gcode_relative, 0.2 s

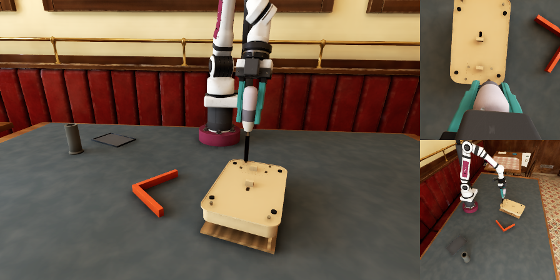R 346 75 185, 23 -7 -97, -31 -95 0, 33. Camera 898 12 334, -93 -5 -35, -6 100 1

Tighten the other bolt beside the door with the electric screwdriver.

G91 G1 X0.5 Y1.1 Z-2.9 A0.0 B0.0 C0.0 S0.0
